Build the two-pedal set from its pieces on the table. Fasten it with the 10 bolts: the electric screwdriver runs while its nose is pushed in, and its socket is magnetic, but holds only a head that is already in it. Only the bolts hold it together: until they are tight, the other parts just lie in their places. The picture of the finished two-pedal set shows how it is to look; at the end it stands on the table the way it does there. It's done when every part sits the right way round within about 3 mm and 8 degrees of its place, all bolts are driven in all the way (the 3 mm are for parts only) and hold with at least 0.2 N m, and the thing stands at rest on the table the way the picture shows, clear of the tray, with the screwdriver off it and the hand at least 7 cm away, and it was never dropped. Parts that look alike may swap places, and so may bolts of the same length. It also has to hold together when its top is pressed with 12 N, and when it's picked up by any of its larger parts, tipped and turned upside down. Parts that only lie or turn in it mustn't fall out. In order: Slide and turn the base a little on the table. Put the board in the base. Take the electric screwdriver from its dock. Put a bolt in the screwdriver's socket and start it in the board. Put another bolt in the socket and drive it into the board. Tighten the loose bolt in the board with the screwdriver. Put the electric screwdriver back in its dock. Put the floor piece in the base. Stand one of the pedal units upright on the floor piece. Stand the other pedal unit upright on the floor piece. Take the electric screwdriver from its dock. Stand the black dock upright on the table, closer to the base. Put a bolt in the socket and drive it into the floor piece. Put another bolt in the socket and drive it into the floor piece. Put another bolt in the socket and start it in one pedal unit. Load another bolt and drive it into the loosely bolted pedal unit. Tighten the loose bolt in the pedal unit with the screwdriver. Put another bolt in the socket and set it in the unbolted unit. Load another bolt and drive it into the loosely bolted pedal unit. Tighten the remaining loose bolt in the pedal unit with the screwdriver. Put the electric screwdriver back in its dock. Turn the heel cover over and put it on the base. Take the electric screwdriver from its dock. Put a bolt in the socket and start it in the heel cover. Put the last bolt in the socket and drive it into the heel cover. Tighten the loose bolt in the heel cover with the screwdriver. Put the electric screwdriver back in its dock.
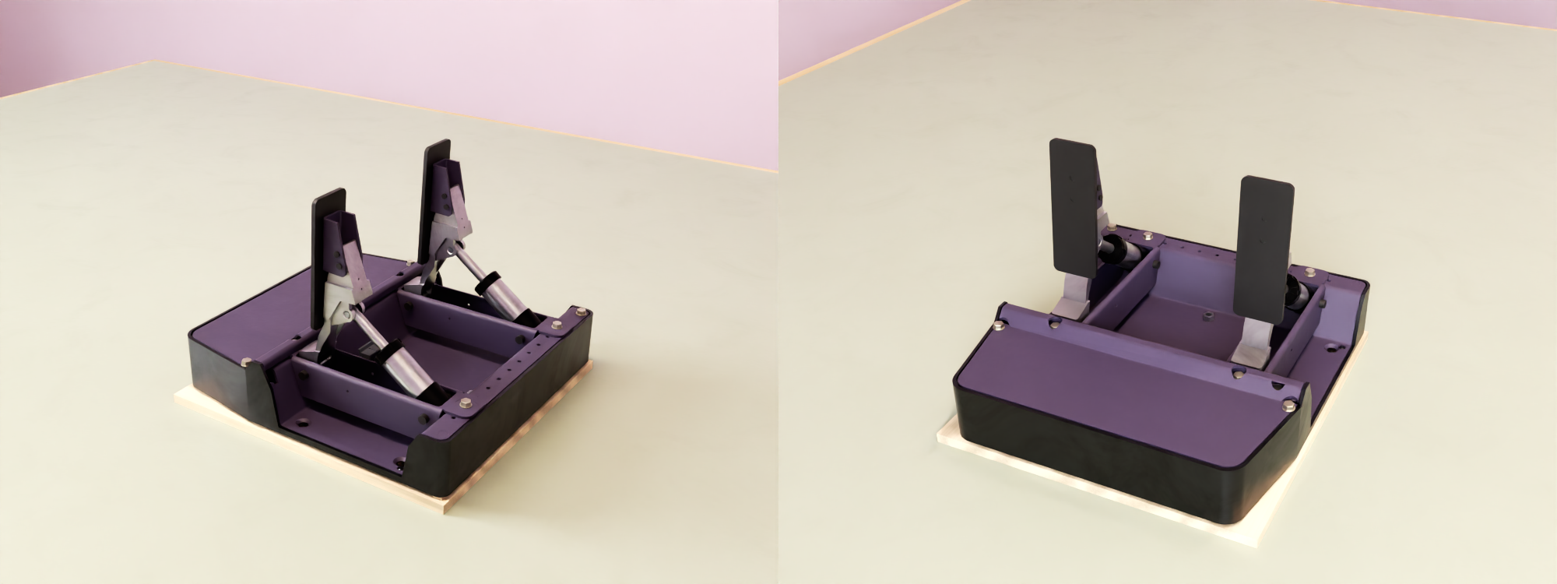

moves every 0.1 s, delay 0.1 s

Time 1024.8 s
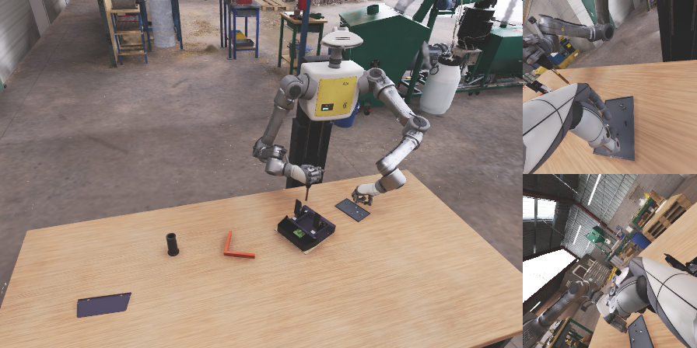C536 R577721570596499527527498404000t522561616i521538577m505537576r490533570e510754664 L630767568504600508593499464008t517466622i518432624m507453580r489457571e694691623

hold
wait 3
Rm501510487
hold
hold
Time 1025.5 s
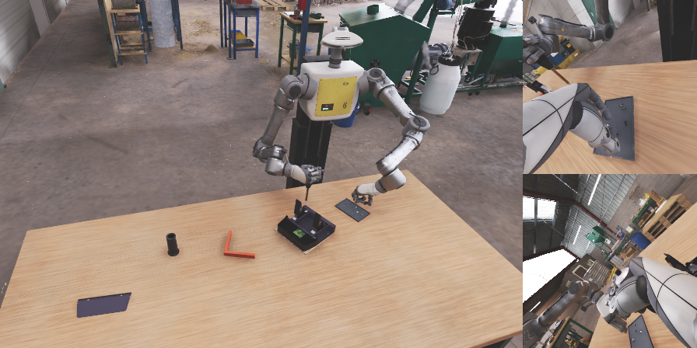C536 R577721570596499527527498404000t522561616i521538577m506537576r490533570e510754664 L630767568504600508593499464008t517466622i518432624m507453580r489457571e694691623

hold
hold
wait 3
Rm500509487
R501502501
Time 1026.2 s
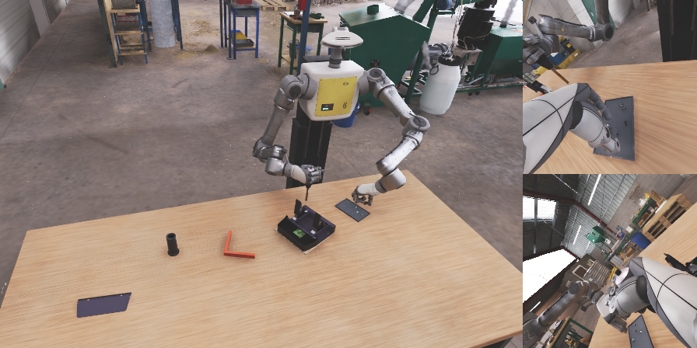C536 R577721570596499527527498404000t522561616i521538577m506537576r490533570e510754664 L630767568504600508593499464008t517466622i518432624m507453580r489457571e694691623

R501507500
R501509500
R501508501
R502506501
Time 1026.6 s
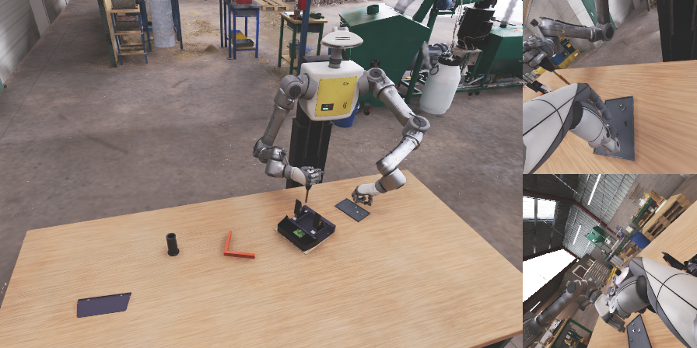C536 R577724570596499527527498404000t522561616i521538577m506537576r490533570e511755664 L630767568504600508593499464008t517466622i518432624m507453580r489457571e694691623

R502504501
R501502501r500512489
hold
Rm499510487
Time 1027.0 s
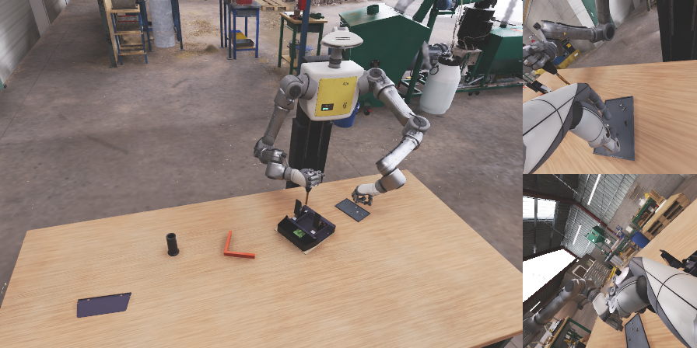C536 R578727570596499527527498404000t522561616i521538577m506537576r491533570e511755665 L630767568504600508593499464008t517466622i518432624m507453580r489457571e694691623

hold
hold
hold
hold
Rr499511489
hold
Rm500509487
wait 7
Rr499511489
Rm501510487
hold
hold
hold
hold
hold
hold
Rm500510487
hold
hold
R501499501
hold
hold
hold
hold
Rm499509487
hold
hold
hold
R501499501
hold
R501500501
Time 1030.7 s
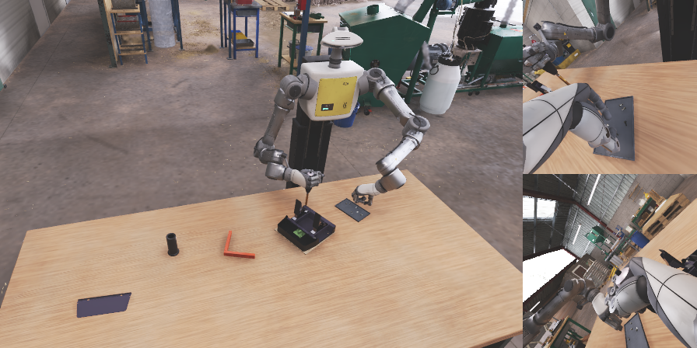C536 R578727569596499527527498404000t522561616i521538577m506537576r490533570e511755664 L630767568504600508593499464008t517466622i518432624m507453580r489457571e694691623

R500501501m500510487
R500501501
hold
Rr498511489
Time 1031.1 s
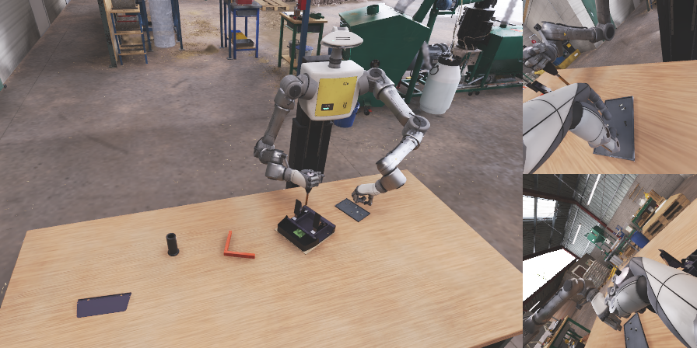C536 R578728569596499527527498404000t522561616i521538577m506537576r490533570e511755664 L630767568504600508593499464008t517466622i518432624m507453580r489457571e694691623

hold
hold
hold
Rr499511489
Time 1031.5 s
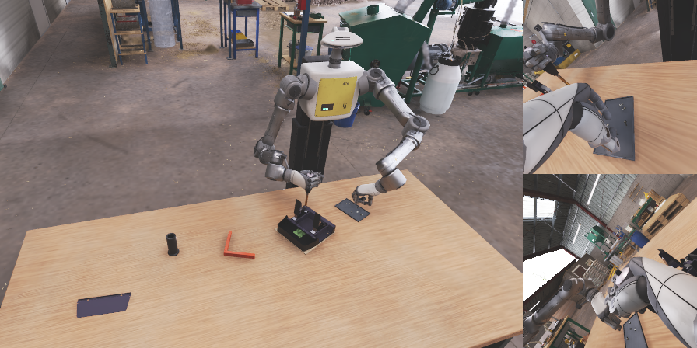C536 R578728569596499527527498404000t522561616i521538577m506537576r490533570e511755664 L630767568504600508593499464008t517466622i518432624m507453580r489457571e694691623

Rm501510487
hold
hold
Rr500511489
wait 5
Rm500510487
hold
hold
hold
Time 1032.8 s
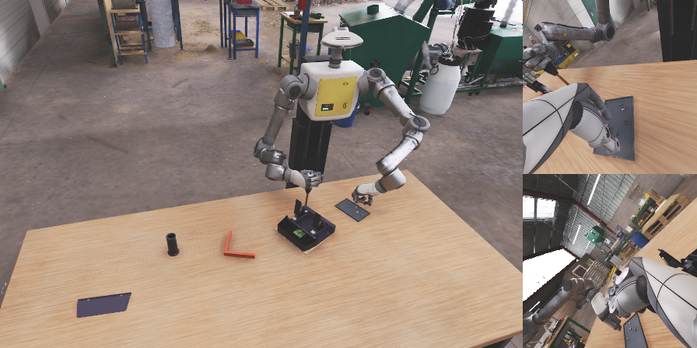C536 R578728569596499527527498404000t522561616i521538577m505537576r490533570e511755664 L630767568504600508593499464008t517466622i518432624m507453580r489457571e694691623

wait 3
Rr499511489
Rm499509487
hold
hold
R501499501
R501500501
R501500501
R500500502
R500500502m500510487
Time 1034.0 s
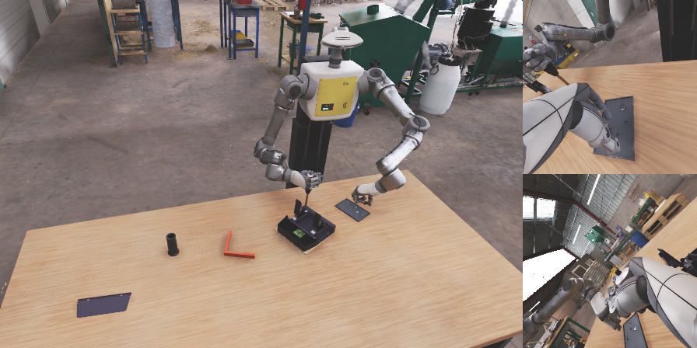C536 R578729569596499527527498404000t522561616i521538577m505537576r490533570e512755665 L630767568504600508593499464008t517466622i518432624m507453580r489457571e694691623

hold
R501499501
hold
hold
hold
hold
Rm501510487
hold
hold
hold
hold
hold
hold
Rm500510487
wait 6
Rm499509487
hold
hold
hold
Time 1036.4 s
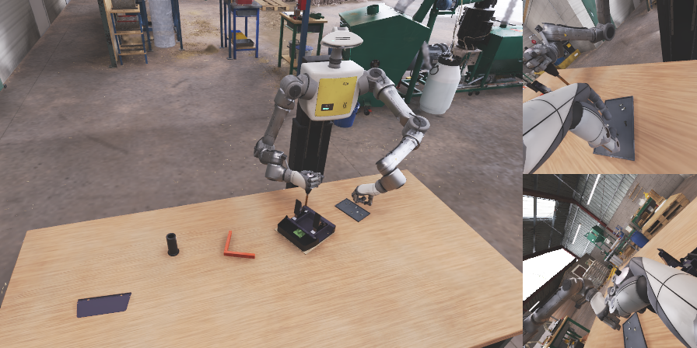C536 R578729569596499527527498404000t522561616i521538577m506537576r490533570e511755665 L630767568504600508593499464008t517466622i518432624m507453580r489457571e694691623

hold
R501501502
R502502502
R502504501m500510487
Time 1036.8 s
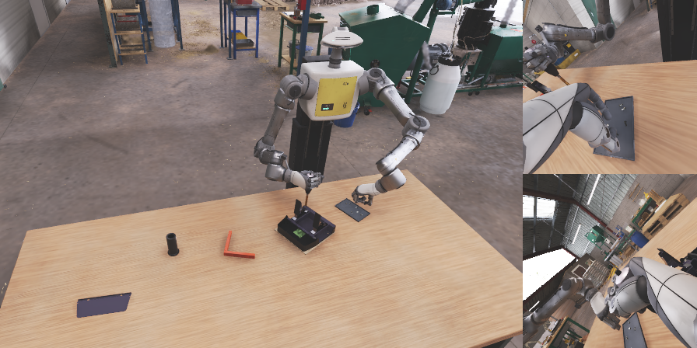C536 R578729569596500527527498404000t522561616i521538577m506537576r490533570e512755665 L630767568504600508593499464008t517466622i518432624m507453580r489457571e694691623

hold
hold
R500502501
hold
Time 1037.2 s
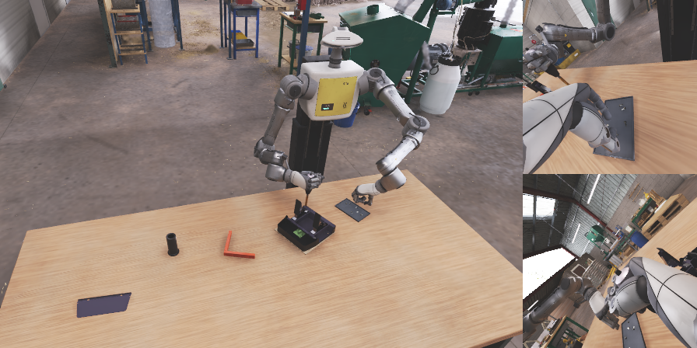C536 R578730569596501527527498404000t522561616i521538577m506537576r490533570e512755665 L630767568504600508593499464008t517466622i518432624m507453580r489457571e694691623

hold
hold
hold
R500502501
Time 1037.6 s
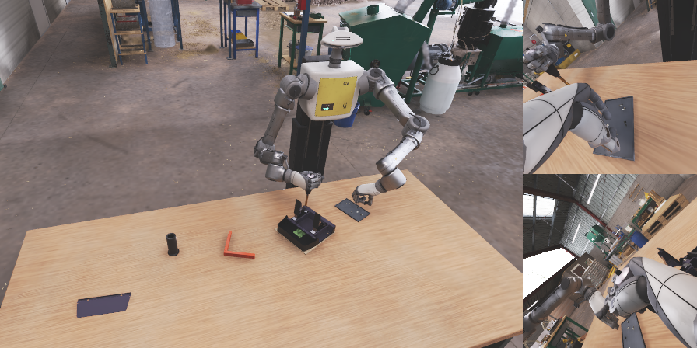C536 R578730569596501527527498404000t522561616i521538577m506537576r490533570e512755665 L630767568504600508593499464008t517466622i518432624m507453580r489457571e694691623

hold
hold
hold
R500502501m500510487
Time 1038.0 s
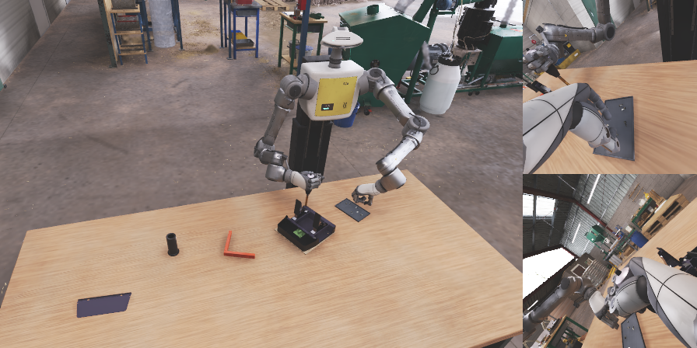C536 R578730569596501527527498404000t522561616i521538577m506537576r490533570e512755665 L630767568504600508593499464008t517466622i518432624m507453580r489457571e694691623

hold
R500502501
hold
hold
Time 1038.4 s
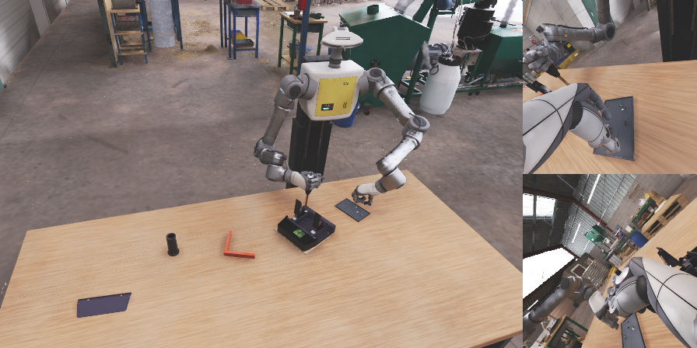C536 R578730569596501527527498404000t522561616i521538577m506537576r490533570e512755665 L630767568504600508593499464008t517466622i518432624m507453580r489457571e694691623

hold
hold
hold
hold
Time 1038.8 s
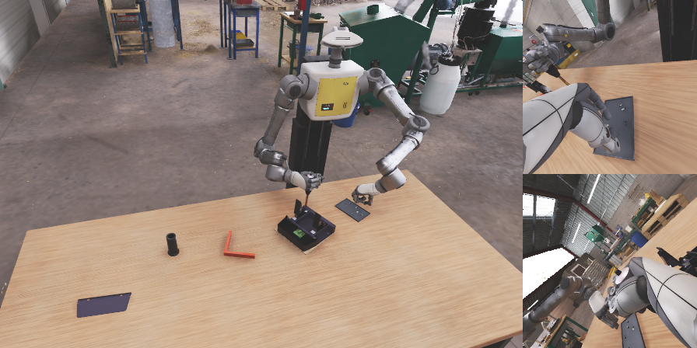C536 R578730569596501527527498404000t522561616i521538577m506537576r490533570e512755665 L630767568504600508593499464008t517466622i518432624m507453580r489457571e694691623

R500502501
hold
hold
hold
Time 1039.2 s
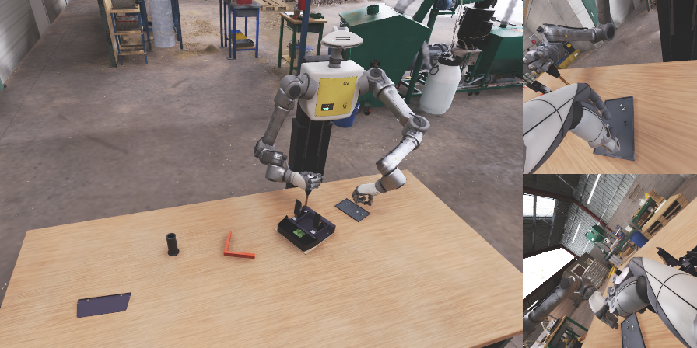C536 R578730569596501527527498404000t522561616i521538577m506537576r490533570e512755665 L630767568504600508593499464008t517466622i518432624m507453580r489457571e694691623

hold
hold
R500502501
hold
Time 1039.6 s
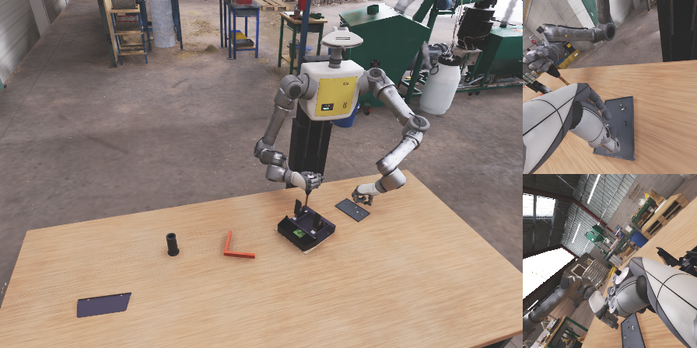C536 R578731569596501527527498404000t522561616i521538577m506537576r490533570e512755665 L630767568504600508593499464008t517466622i518432624m507453580r489457571e694691623

hold
hold
Rr498511489
hold
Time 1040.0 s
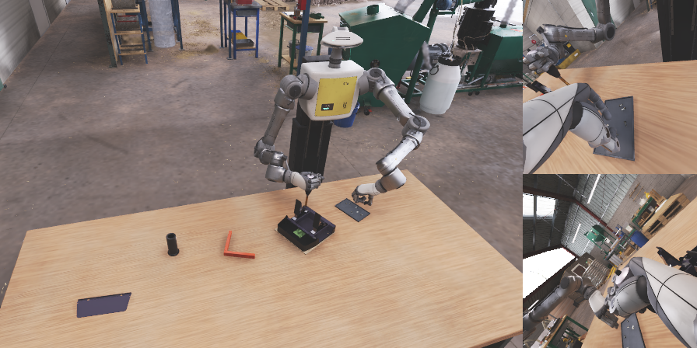C536 R578731569596501528528497404000t522561616i521538576m506537576r490533570e512755665 L630767568504600508593499464008t517466622i518432624m507453580r489457571e694691623

R501502501
R501502501500500499500
hold
hold
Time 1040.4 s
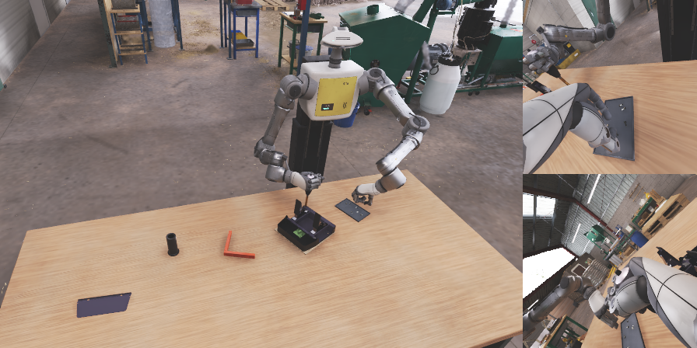C536 R578731569596501528528497404000t522561616i521538577m506537576r490533570e512755665 L630767569504600508593499464008t517466622i518432624m507453580r489457571e694691623

Rr499511490
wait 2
R500501501
R500499501
R499496501r499511489
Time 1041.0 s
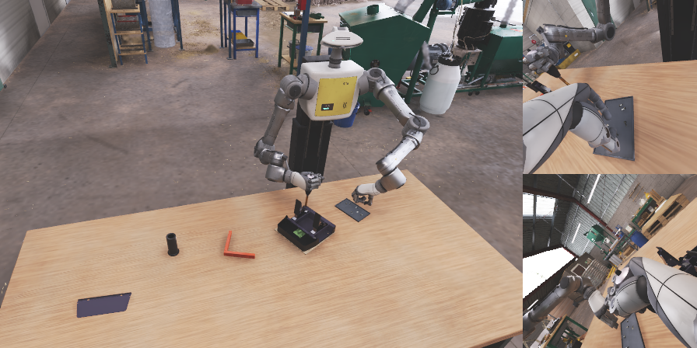C536 R578731569596501527527498404000t522561616i521538577m506537576r490533570e512755665 L630767568504600508593499464008t517466622i518432624m507453580r489457571e694691623

R499496502500497499500
R499497503500494499500
R499496503500494499500
R500495503500496499500
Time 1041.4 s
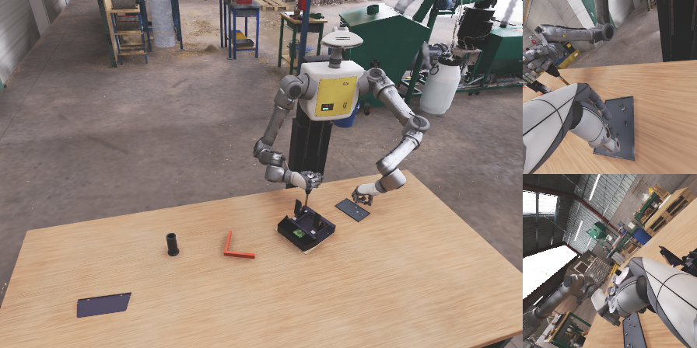C536 R578730570595500532532498405000t522561616i521538577m506537576r490533570e511755663 L630767568504600508593499464008t517466622i518432624m507453580r489457571e694691623

R501496501500501500500
R502496499499506501500
R503497499499508501500m501510488
R502498499499506500500r500511489
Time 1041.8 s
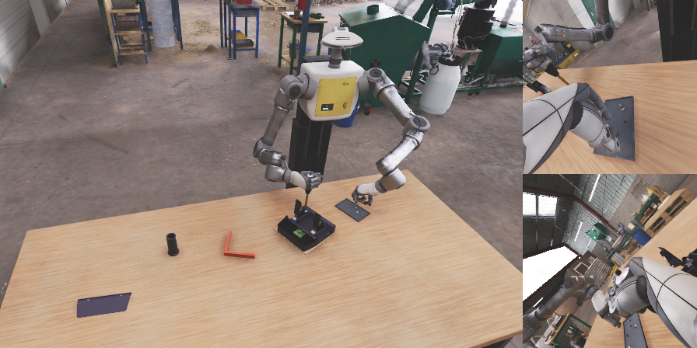C536 R578729569596499529529497404000t522561616i521538577m506537576r490533570e510755663 L630767568504600508593499464008t517466622i518432624m507453580r489457571e694691623

R501499501500500500500
R499498503500495501500
R499497503
R500496502
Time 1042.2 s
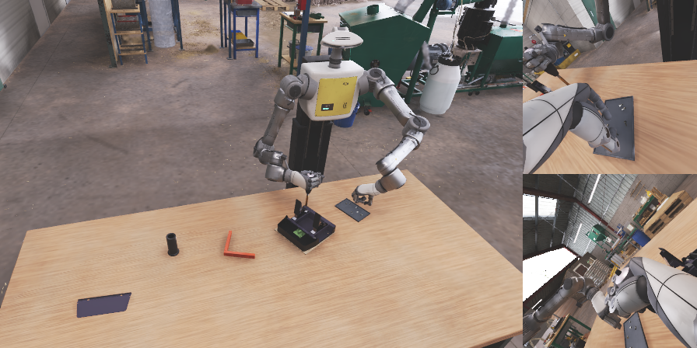C536 R578729570595499530530498405000t522561616i521538577m506537576r491533570e511755664 L630767568504600508593499464008t517466622i518432624m507453580r489457571e694691623

R501494501499501500500
R501491500499503500500m500510487
R501488500
R502487501500501501500e502500496
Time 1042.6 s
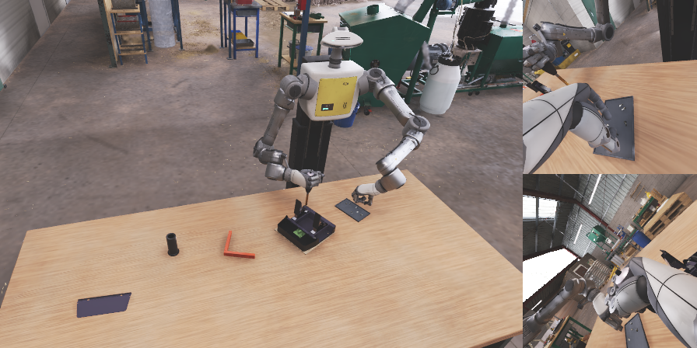C536 R578726569596499528528497404000t522561616i521538577m506537576r491533570e511755664 L630767568504600508593499464008t517466622i518432624m507453580r489457571e694691623

R501491501
Rr499511490
R501497502m499509487
hold
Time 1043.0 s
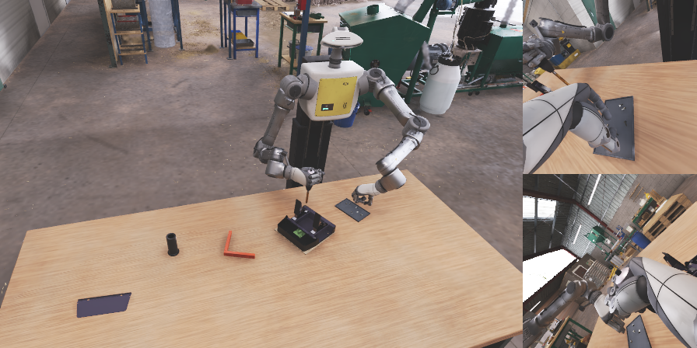C536 R578724569596499527527498404000t522561616i521538577m506537576r491533570e511755663 L630767568504600508593499464008t517466622i518432624m507453580r489457571e694691623

hold
Rr499511489
hold
hold
hold
hold
Rm500509487
hold
hold
hold
hold
hold
hold
hold
Rm501509487
hold
hold
hold
hold
hold
hold
hold
Rm500509487
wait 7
Rm499509487
hold
hold
hold
hold
hold
hold
Rm500509487
hold
hold
hold
hold
hold
hold
Rm501509487
hold
L501502501500502500500
L502507501500504500500
L501515500500506500500
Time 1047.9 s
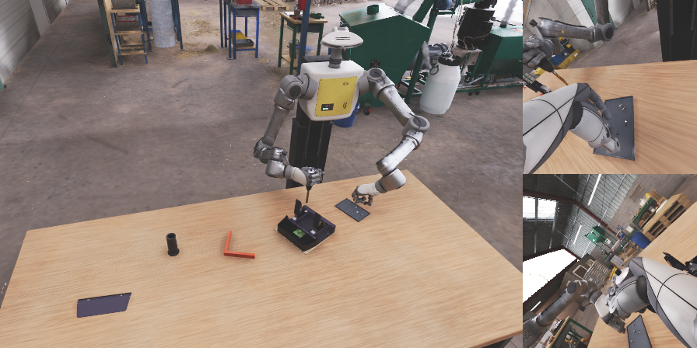C536 R578724569596499527527497404000t522561616i521538577m506537576r490533570e511755663 L631768568504600508593499462008t517466622i518432624m507453580r489457571e692692623

L501521500500508500500e476510494
L501521500499507500500
Rr499511488 L501513500499504500500
Rm500509487 L501507501
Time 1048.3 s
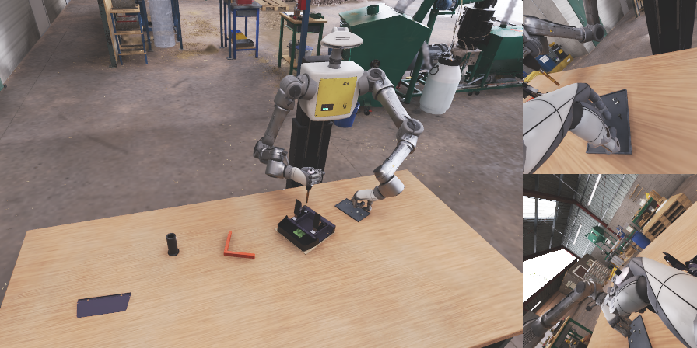C536 R578724569596499527527498404000t522561616i521538577m506537576r490533570e511755663 L631777568504600507589500454008t517466622i518432624m507453580r489457571e685696622

hold
hold
hold
Rr499511489
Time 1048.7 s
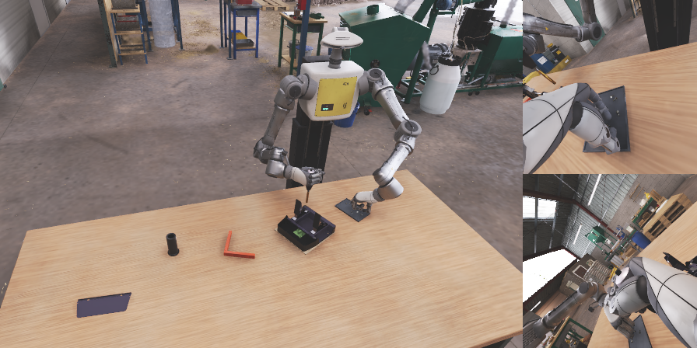C536 R578724569596499528527497404000t522561616i521538577m506537576r490533570e511755663 L631778567504600507588500453008t517466622i518432624m507453580r489457571e685696622

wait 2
L500499502
Rm499510487 L499502502
L499504501
L498503497
L498501493500500499500
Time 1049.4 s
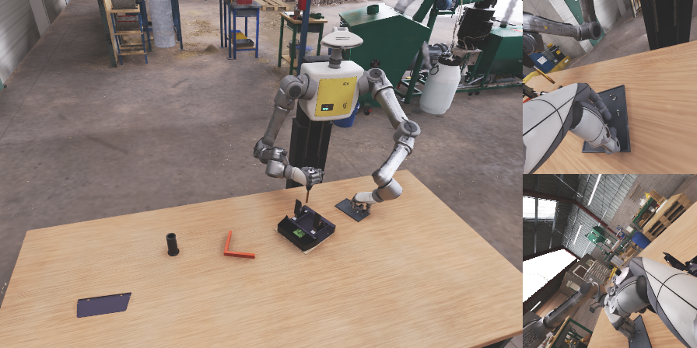C536 R578724569596499527527497404000t522561616i521538577m506537576r490533570e511755663 L630779567504600507588500453008t517466622i518432624m507453580r489457571e682697622

L499500491
L500498492
L502495494
Rm500510487 L503490497t500498500i500502500
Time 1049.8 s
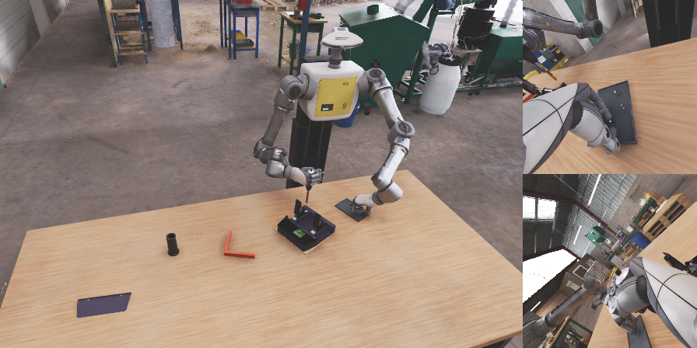C536 R578724569596499527527497404000t522561616i521538577m506537576r490533570e511755663 L630779563505600507588499453008t517466622i518432624m507453580r489457571e675697620

L501481502t500497499i500503499m500500499r500500499
L500475506t500496499i501504498m500500496r500500497
L499475507t500500501i500500501m500500499r500500499e515486500
L499481506t500501501i500499501m499500502r500500502
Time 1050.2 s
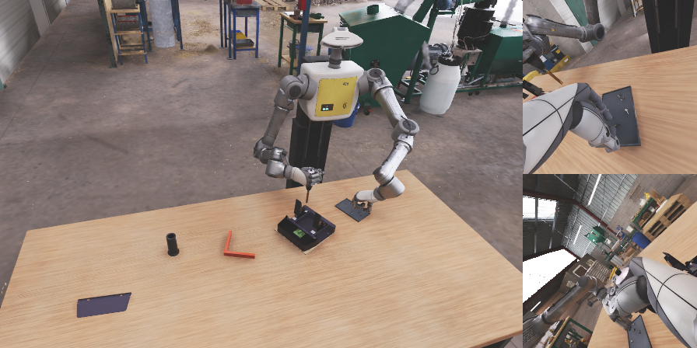C536 R578724569596499528527497404000t522561616i521538577m506537576r490533570e511755663 L630772563505600507588499453003t517463621i519435622m507453578r489457569e680694620

R500499501 L499490504
Rr499511490 L500497503
Rm501510488
hold
